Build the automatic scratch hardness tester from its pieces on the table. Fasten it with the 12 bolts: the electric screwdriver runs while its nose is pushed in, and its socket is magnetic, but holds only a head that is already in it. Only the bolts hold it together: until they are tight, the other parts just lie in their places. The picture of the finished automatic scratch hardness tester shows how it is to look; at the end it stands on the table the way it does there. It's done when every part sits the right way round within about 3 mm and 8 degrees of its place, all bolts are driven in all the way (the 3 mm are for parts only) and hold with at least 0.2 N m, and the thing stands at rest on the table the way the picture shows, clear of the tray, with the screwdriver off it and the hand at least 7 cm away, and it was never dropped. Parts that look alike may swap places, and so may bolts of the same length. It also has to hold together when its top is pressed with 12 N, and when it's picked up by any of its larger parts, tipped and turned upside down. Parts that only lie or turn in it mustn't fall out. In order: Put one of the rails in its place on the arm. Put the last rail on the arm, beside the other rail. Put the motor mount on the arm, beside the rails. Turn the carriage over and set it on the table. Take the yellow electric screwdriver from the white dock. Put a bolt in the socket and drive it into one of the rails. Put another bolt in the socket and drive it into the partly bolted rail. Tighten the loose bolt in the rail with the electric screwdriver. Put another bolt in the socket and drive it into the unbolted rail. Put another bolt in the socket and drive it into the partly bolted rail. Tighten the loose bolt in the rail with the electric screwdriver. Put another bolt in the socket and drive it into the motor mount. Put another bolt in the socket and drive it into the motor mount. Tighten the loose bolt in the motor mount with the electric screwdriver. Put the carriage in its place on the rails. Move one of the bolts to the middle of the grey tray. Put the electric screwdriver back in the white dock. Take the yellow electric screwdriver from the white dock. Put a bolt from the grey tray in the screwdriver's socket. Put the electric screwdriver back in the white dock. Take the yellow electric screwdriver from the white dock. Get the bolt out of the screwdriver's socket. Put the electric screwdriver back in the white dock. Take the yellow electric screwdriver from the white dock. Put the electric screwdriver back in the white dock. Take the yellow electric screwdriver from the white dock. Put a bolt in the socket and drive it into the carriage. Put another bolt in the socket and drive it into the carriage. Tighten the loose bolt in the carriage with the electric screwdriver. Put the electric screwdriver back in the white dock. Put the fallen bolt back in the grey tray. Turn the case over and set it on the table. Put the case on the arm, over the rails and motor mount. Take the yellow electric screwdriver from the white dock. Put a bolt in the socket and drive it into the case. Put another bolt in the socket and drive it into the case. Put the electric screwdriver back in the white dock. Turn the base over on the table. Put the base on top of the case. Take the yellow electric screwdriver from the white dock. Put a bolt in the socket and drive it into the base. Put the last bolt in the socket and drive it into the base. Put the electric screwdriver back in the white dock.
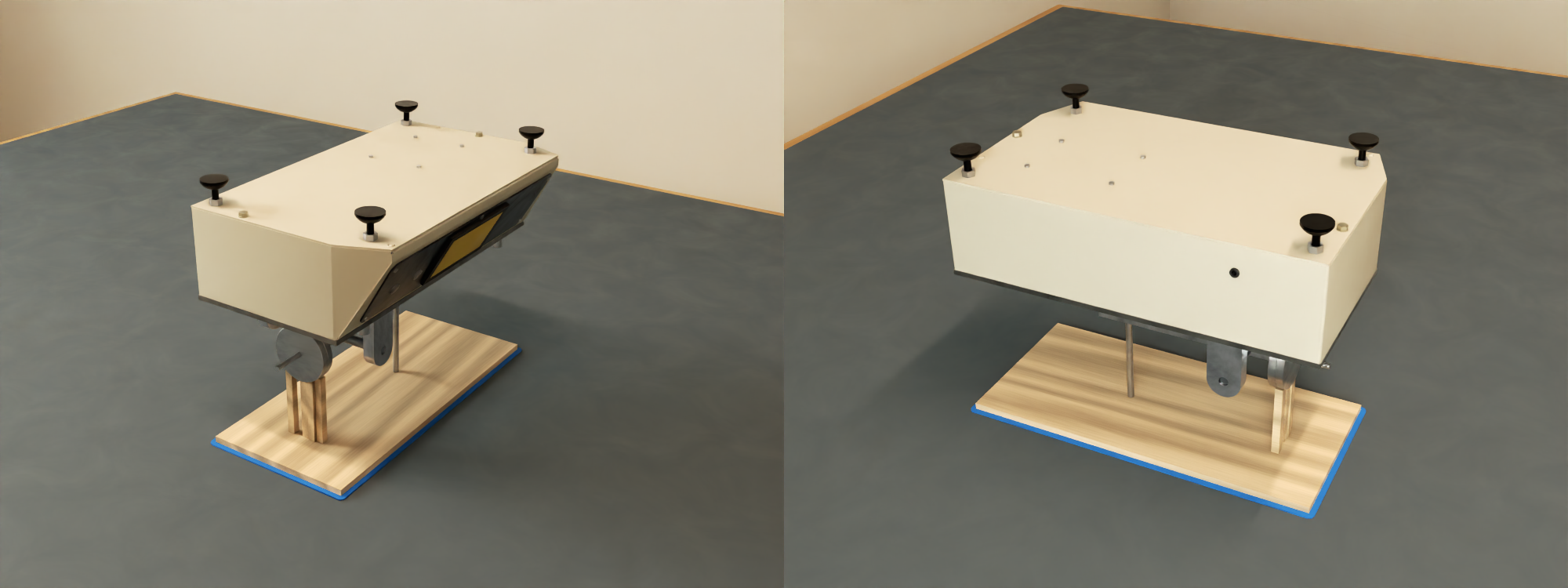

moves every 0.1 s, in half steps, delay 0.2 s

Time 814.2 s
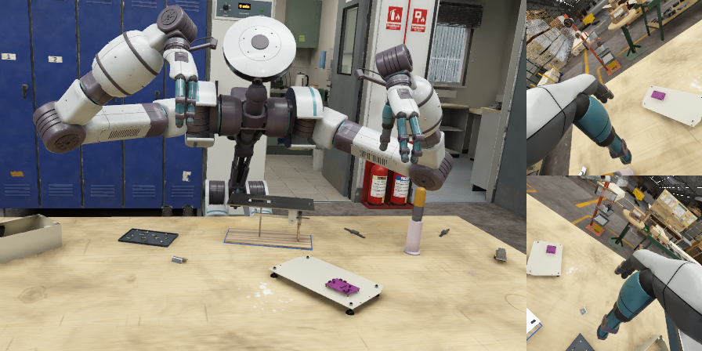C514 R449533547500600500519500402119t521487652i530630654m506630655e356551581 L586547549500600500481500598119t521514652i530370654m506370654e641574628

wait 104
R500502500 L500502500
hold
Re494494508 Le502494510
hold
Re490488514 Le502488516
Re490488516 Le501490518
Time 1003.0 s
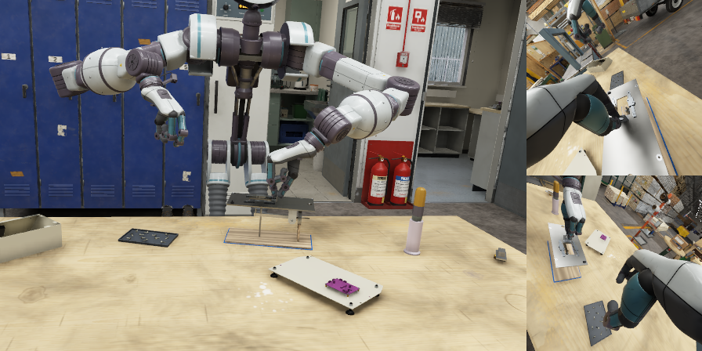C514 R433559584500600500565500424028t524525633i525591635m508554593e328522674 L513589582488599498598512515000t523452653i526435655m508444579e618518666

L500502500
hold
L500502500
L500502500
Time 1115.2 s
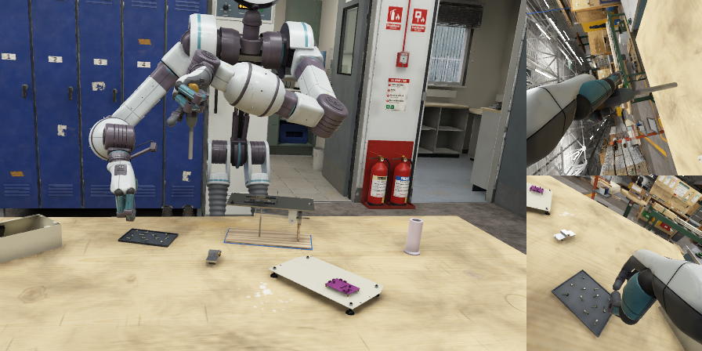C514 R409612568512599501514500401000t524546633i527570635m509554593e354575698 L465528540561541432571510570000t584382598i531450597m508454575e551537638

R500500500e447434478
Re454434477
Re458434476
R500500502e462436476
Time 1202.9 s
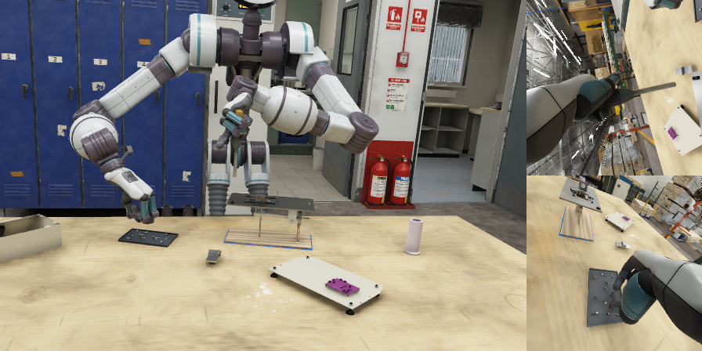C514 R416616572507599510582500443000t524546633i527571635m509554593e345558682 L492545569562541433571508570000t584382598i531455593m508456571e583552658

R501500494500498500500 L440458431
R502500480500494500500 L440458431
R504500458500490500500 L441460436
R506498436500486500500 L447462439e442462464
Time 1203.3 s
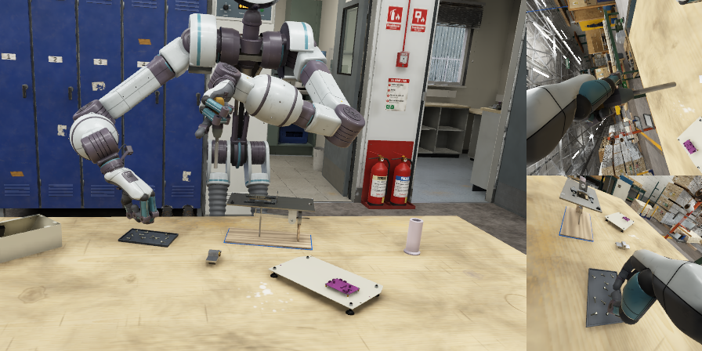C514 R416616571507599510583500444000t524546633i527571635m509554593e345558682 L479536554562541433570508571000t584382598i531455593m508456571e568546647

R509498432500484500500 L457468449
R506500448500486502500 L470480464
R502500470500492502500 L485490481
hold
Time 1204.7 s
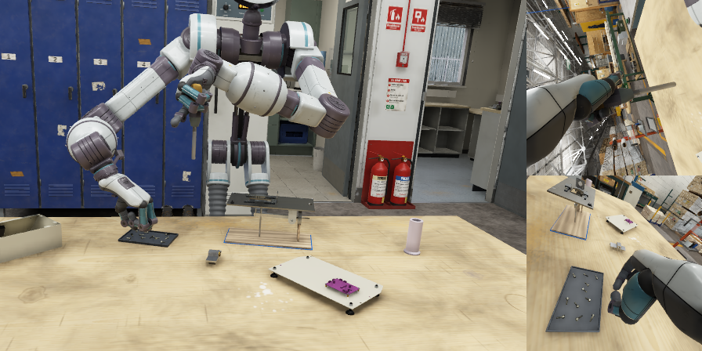C514 R417616556505599511589500455000t524546633i527571635m509554593e356560666 L467528541561541433571509570000t584382598i531455593m508456571e553537638

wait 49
R500500502500504500500t500496500i500503500
R501502506500512500500
R501506515500528500500t500496500
R504510523500544500500
R507510528500554500500
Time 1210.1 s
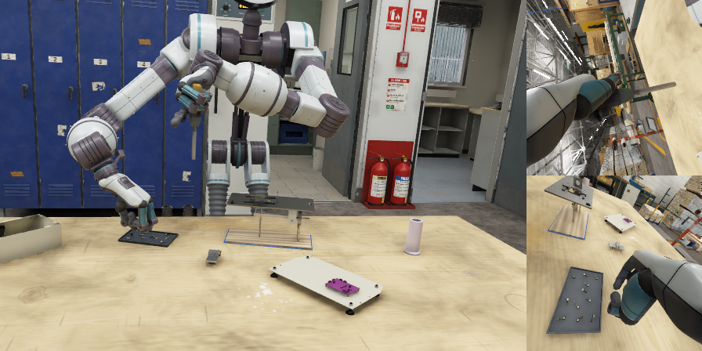C514 R417616557506599511587500452000t524544633i527573635m509554593e356560667 L467529541561541433571509570000t584382598i531455593m508456571e553537638

R508510530498560500500
R508512530498564500500
R510516532498566500500
R510516532500566500500
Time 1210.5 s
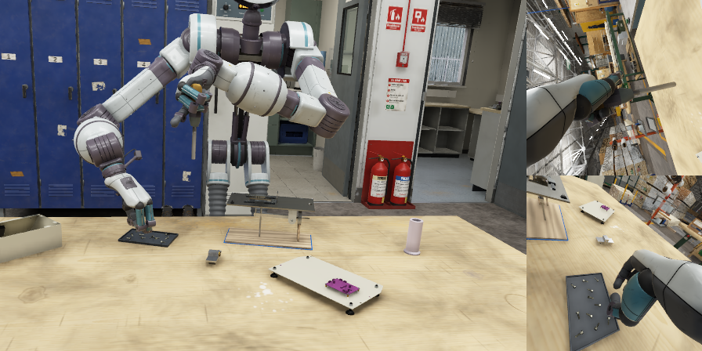C514 R418618562509599508564501423002t524542633i527574635m509554593e350562679 L467528541561541433571509570000t584382598i531455593m508456571e553537638

R510514532500564502500
R509514528498560502500
R507520526498554502500 L500498500
R504524519500540502500
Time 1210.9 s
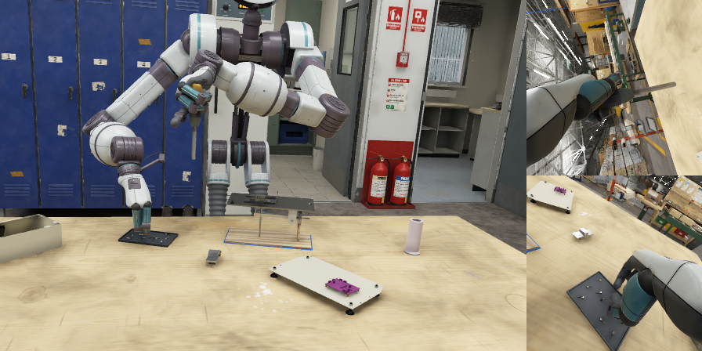C514 R420621568512599504521501402002t524542633i527574635m509554593e351570692 L467528541561541433571509570000t584382598i531455593m508456571e553537638

R502524511500524502500
R501522504500512502500
R500516502
R500508500
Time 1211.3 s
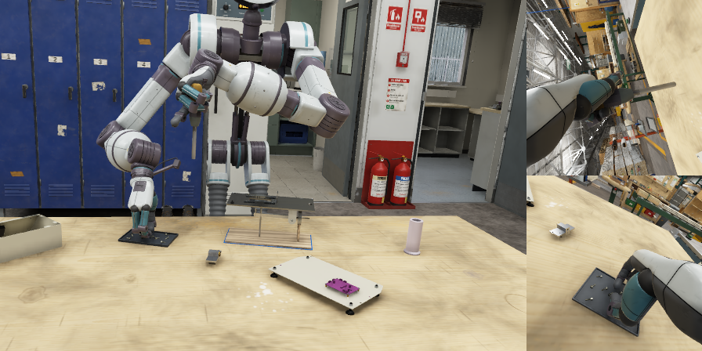C514 R421625572513599499492500400002t524542633i527574635m509554593e360580700 L467528541561541433571509570000t584382598i531455593m508456571e553537638

hold
hold
hold
hold
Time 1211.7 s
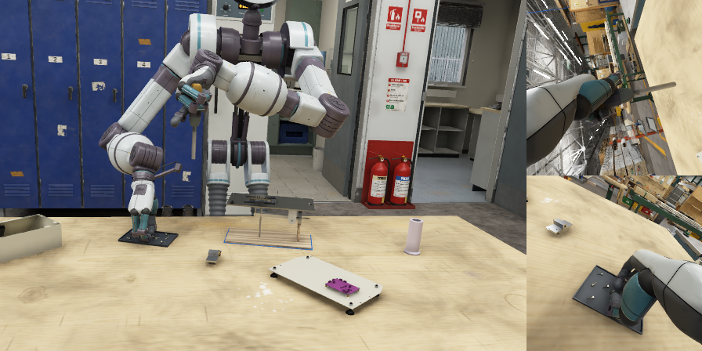C514 R421627572512599499490500401002t524542633i527574635m509554593e361581700 L467528541561541433571509570000t584382598i531455593m508456571e553537638

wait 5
Rt500499501
hold
hold
R500502500
hold
hold
R500504500
Rt500500501
Rt500504500i500496500
R500502500t500505500
Ri500495500
Rt500503500i501496500
Rt500503500i501496500
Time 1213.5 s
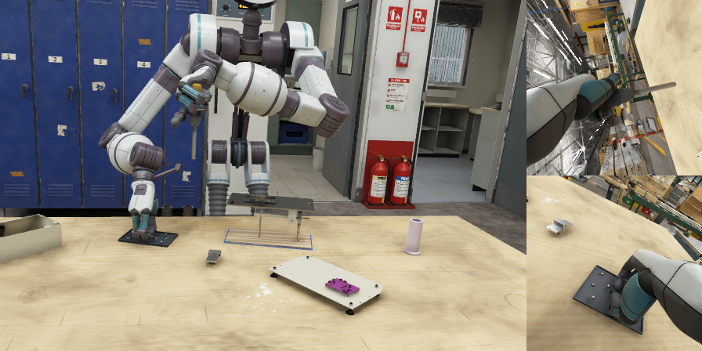C514 R421627572512599499490500401000t524545633i527571635m509554593e362581700 L467528541561541433571509570000t584382598i531455593m508456571e553537638

R502502502i501496500
Rt500503500
R500504500t500503501
Rt500501499m500500499
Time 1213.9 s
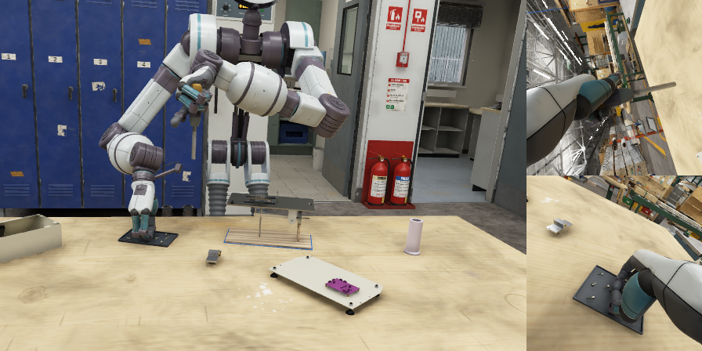C514 R421628572512599499490500401000t524548633i528567635m509554593e362581700 L467528541561541433571509570000t584382598i531455593m508456571e553537638

Rt500503498i500497498m500500496
R500504500i500496498
Rm500500496
Rt500502499i500498499m500500496e534528513
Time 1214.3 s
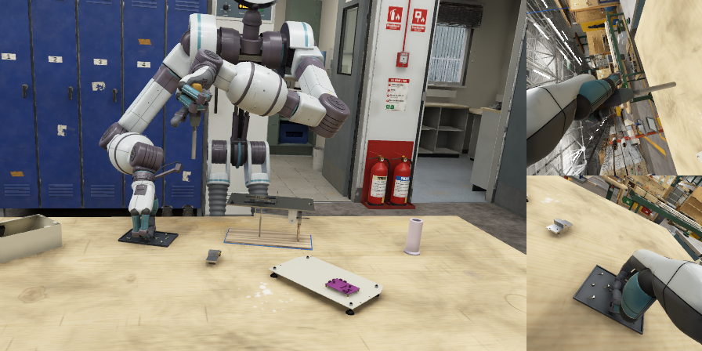C514 R421628572512599499490500401000t524550633i528566635m509554592e362581700 L467528541561541433571509570000t584382598i531455593m508456571e553537638

Rt501502499m500500496
Rm500500496
Ri500498500m500500497
Rm500501497
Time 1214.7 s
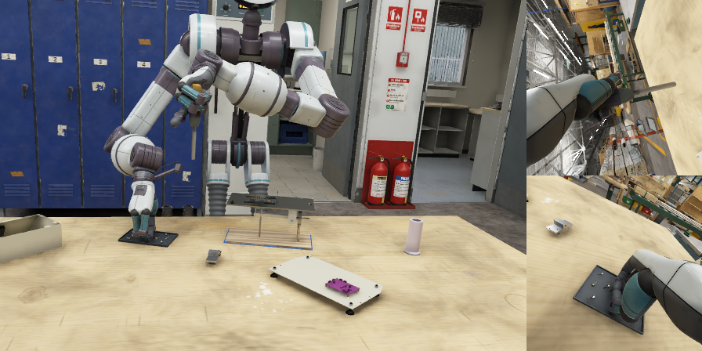C514 R421628572513599499490500401000t524549632i528565634m509554586e366585702 L467529541561541433571508570000t584382598i531455593m508456571e553537638

hold
hold
hold
hold
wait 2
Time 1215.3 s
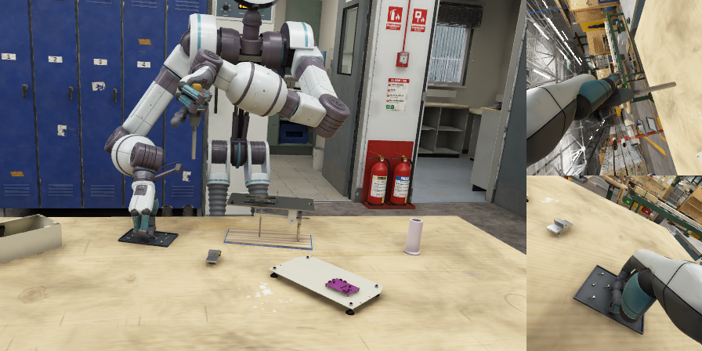C514 R421628572512599499490500401000t524549632i528565634m509555582e366585702 L467528541561541433571509570000t584382598i531455593m508456571e553537638

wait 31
R500500500
R500492500 L498498500
R502480498501498496500
R508458491501496484500 L498498500
R518442483504494470500
R529430475505490454500 L498500502
R537422468507486442500t500503499 L498500502
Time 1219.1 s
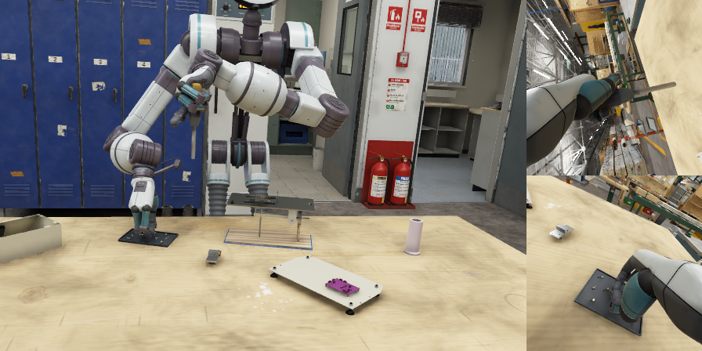C514 R422623571517599499491501400000t524549633i528565635m509555582e365584701 L467528541561541433571509570000t584382598i531455593m508456571e552537638

R541420465509486434500 L496500499502500500500
R544420462509486431500
R546420460511486431500i500498499
R549418459513486431500
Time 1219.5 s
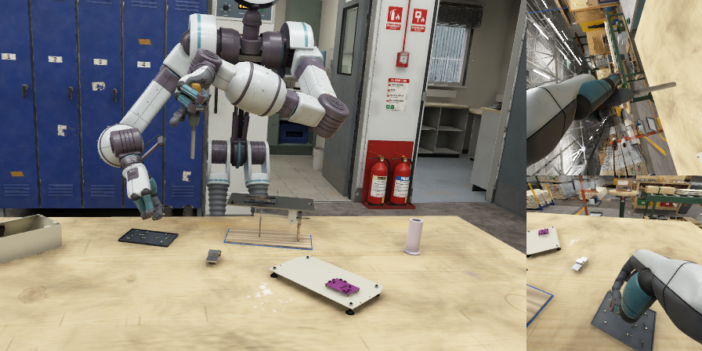C514 R431607566552585507501507400000t524549633i528565635m509555582e364581694 L466528541562541433571508570000t584382598i531455593m508456571e552537638

R550420461515484432500 L500498500
R550424463517484432500e581518438 L498500502
R550428465518486436500
R547436468517488442500
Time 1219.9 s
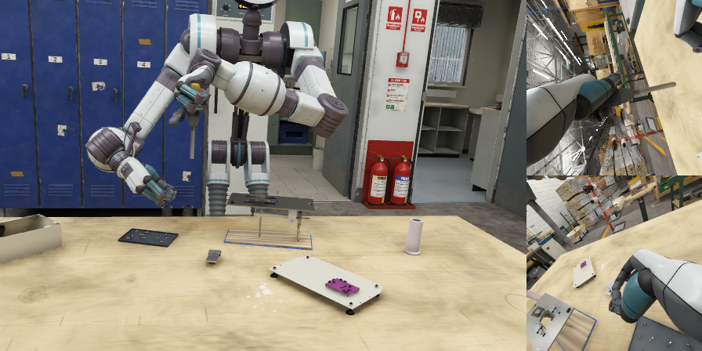C514 R443589558584550521517512402000t524549633i528565635m509555582e373583683 L466528541562541433571508570000t584382598i531455593m508456571e552537638

R537450477515490456500 L498498500
R525466485510494469500
R512482492505498485500
hold
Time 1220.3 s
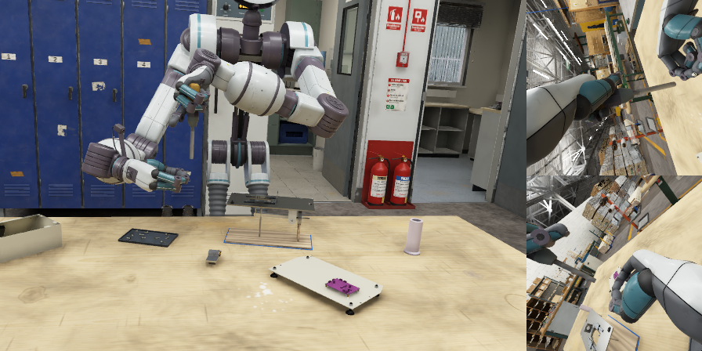C514 R453574552594510533532514406000t524549633i528565635m509555582e389585671 L466528540562541433571508570000t584382598i531455593m508456571e551537638

hold
hold
hold
hold
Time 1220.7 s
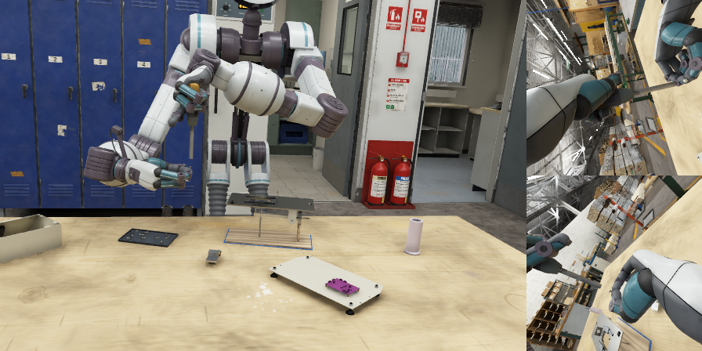C514 R454571551594503534534514407000t524549633i528565635m509555582e392585670 L466528541562541433571508570000t584382598i531455593m508456571e551537638

hold
L500498502502500500500
hold
L500498500
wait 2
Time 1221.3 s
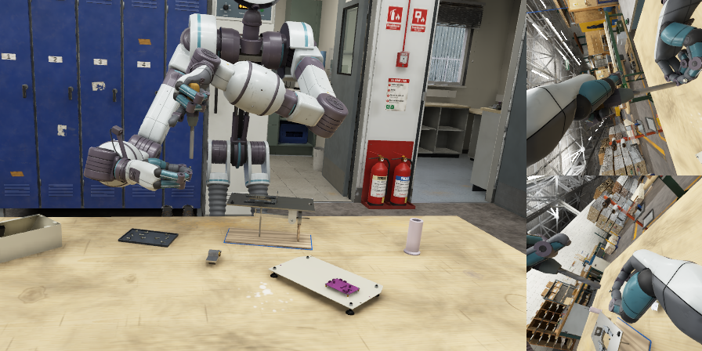C514 R454571551594503534534514407000t524549633i528565635m509555582e392585670 L466528541562542433571508570000t584382598i531455593m508456571e551537638

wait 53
R502498500m500499501
R502494500m500499502
R502488502t500503498m500499503
R502482502
R502480500
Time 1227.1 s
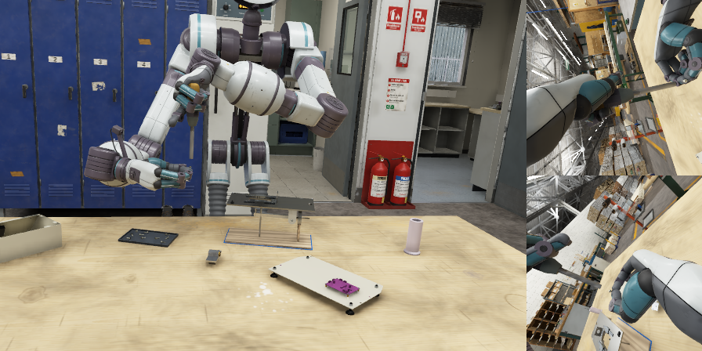C514 R454571551594503534534514407000t524549633i528565635m509554583e392585670 L466528540562542433571508570000t584382598i531455593m508456571e551537638

R502480500t501503498
R502484500
R502490502
R500492502i500498500
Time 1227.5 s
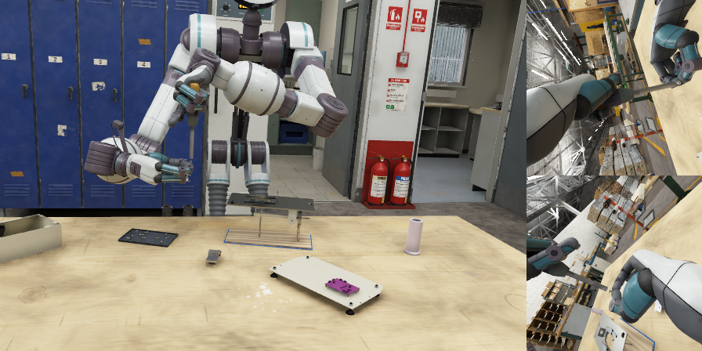C514 R455567551594503534534514407000t524549633i528565635m509554585e391585669 L466528541562542433571508570000t584382598i531455593m508456571e551537638

R500492502
R500492500
R498496500m500500501
hold
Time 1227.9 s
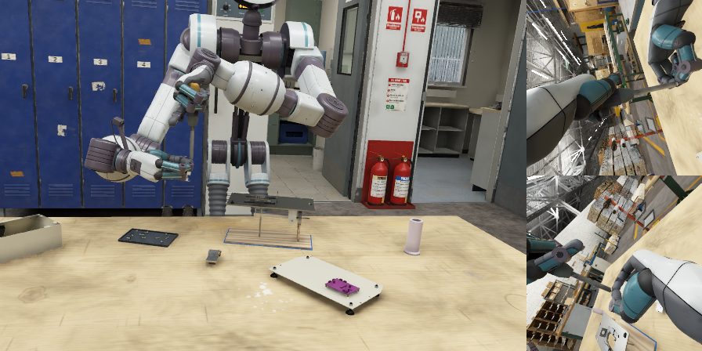C514 R455565552594503534534514407000t524549633i528565635m509554585e391585669 L466528541562542433571508570000t584382598i531455593m508456571e551537638

R498498502
R499498504
R501498506
R503498505
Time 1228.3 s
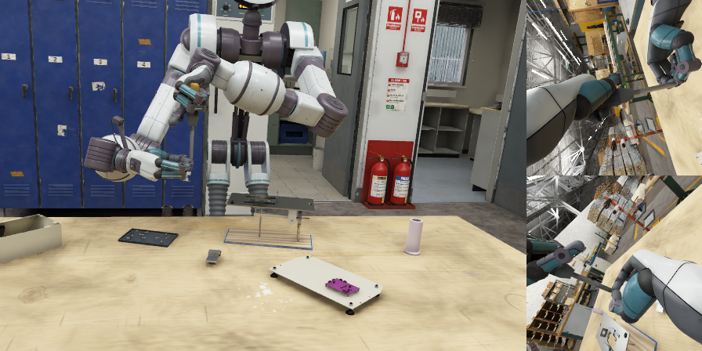C514 R454565552594503534534514407000t524549633i528565636m509554586e391585669 L466528540562542433571508570000t584382598i531455593m508456571e551537638

R504498501
hold
R503500496
R501500496
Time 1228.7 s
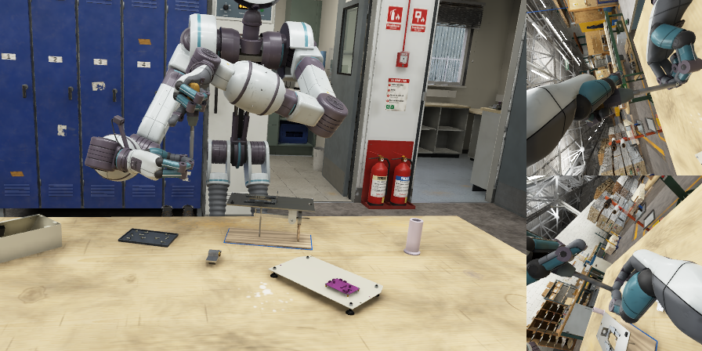C514 R455564552594503534534514407000t524549633i528565636m509554586e391585670 L466528541562542433571507570000t584382598i531455593m508456571e551537638

R501498496
R498498498i501498498
R498498500
R496498501
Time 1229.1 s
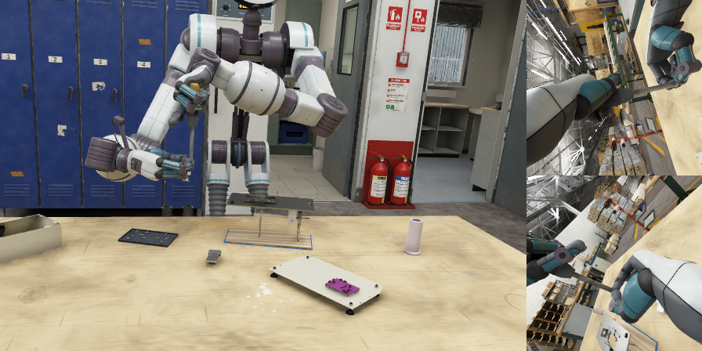C514 R455564552594503534534514407000t524549633i528565636m509554586e391585669 L466528540562542433571508570000t584382598i531455593m508456571e551537638

R497496504t501503499
Ri500497499
hold
hold
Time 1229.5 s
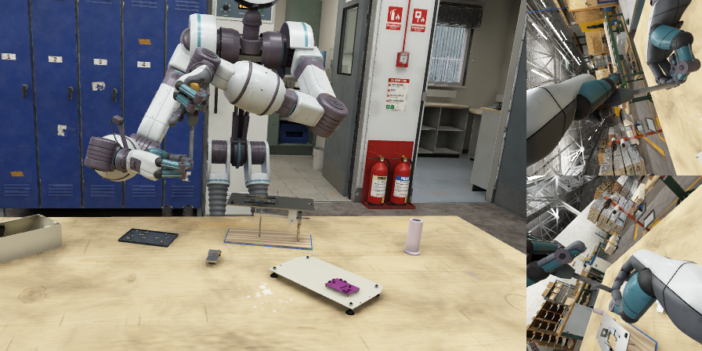C514 R454564552594503534534514407000t523550632i528565635m509554586e391585669 L466528541561542433571508570000t584382598i531455593m508456571e551537638

hold
hold
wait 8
R500496500
R500494500
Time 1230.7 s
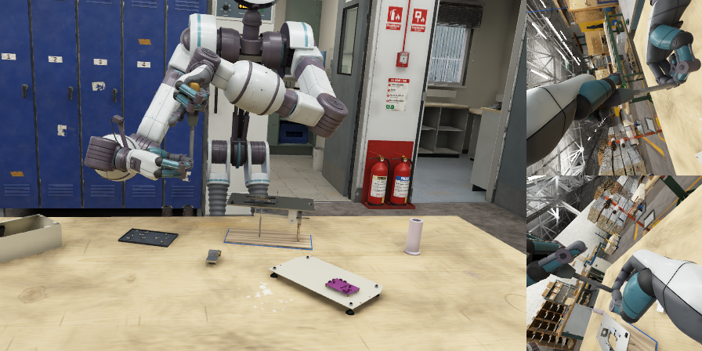C514 R454564552594503534534514407000t523549633i528565635m509554586e391585669 L466528541561542433571507570000t584382598i531455593m508456571e551537638

R500492500
hold
R500494502
R500494502
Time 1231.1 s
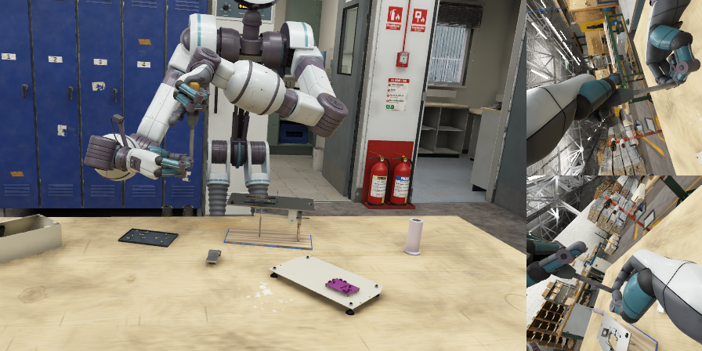C514 R454563552594503534534514407000t522549633i528565635m509554586e391584669 L466528541561543433571508570000t584382598i531455593m508456571e551536637

R500494500
R500494500
R500494500
Rt504503498
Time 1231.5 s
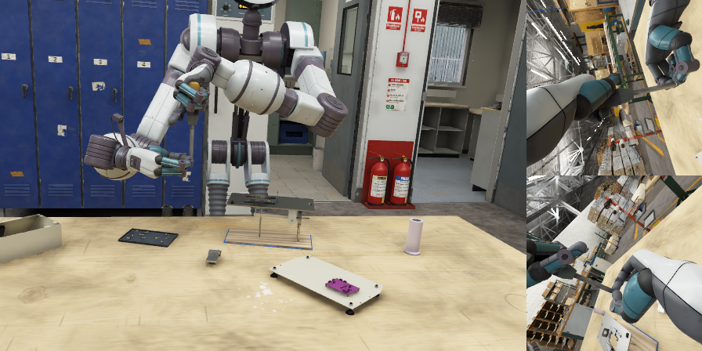C514 R454563552594503534534514407000t522549633i528565635m509554586e390584669 L466528541561543434571507570000t584382598i531455593m508456571e551536637

R500494500t504504498i501496498m500500499
Rm500501498
R502494502t504505498
Rt504504498
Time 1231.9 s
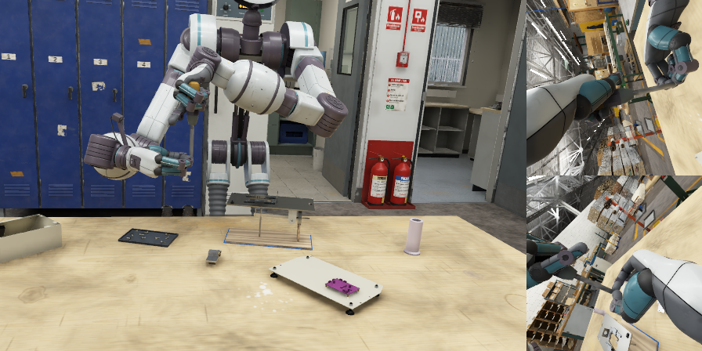C514 R454562552594503534534514407000t522550633i528565635m509554586e390584669 L466528541561543434571507570000t584382598i531455592m508456571e551536637

R500496500t504505498i501495497m500500499
R500494500m500500498
R500492500t504504499i501496498
Rm500500499
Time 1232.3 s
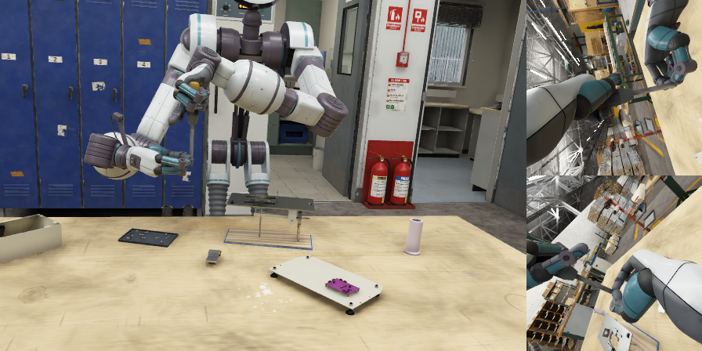C514 R454562552594503534534514407000t522550633i528566636m509555584e390584669 L466528541561543434571507570000t584382598i531455592m508456571e551536637

Rt504503499m500500501
Ri500496498
Rm500500502 Li501500494
hold
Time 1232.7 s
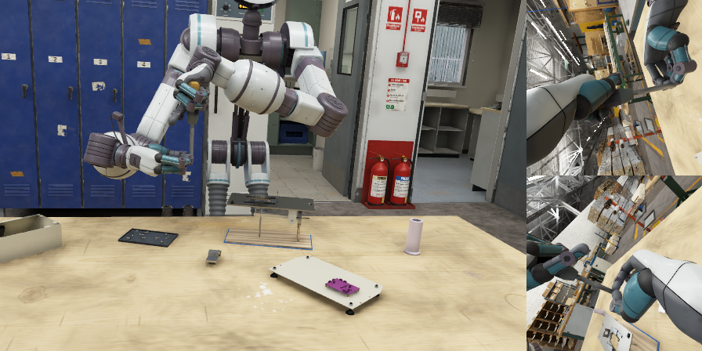C514 R454562552594503534534514407000t522550633i528566636m509555583e390584669 L466528541561543434571507570000t584382598i531455592m508456571e551536637

hold
Rm500500501 Li500499493
hold
hold
